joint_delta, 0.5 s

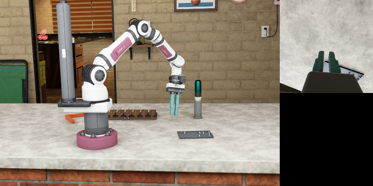R joints 45 47 86 -31 74 -78, 253 -315 73, -31 7 -95, 30 -94 -16, 10. Camera -1460 -347 487, 98 11 -18, 11 -99 -2

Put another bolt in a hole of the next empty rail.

R549606383279635584500
